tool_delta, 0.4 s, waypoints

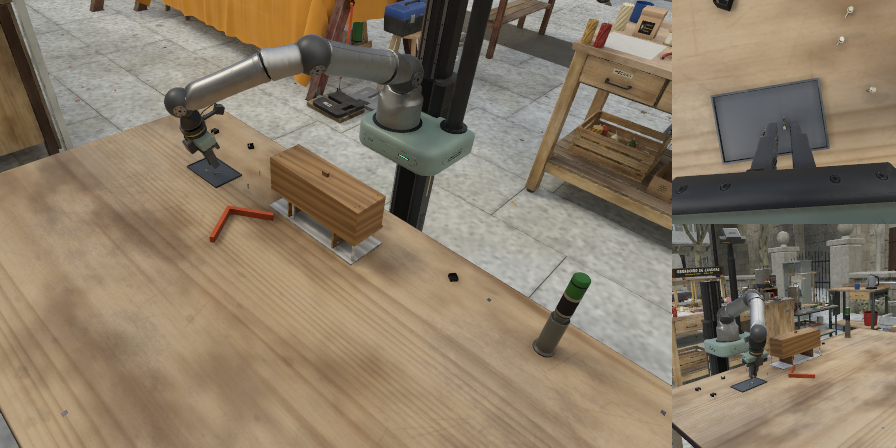R -316 811 1217, 24 94 22, 67 0 -74, 13. Base. Camera 1620, 4 65 76, 100 -6 0

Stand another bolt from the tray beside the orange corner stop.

R494500516501500499500 B500500500
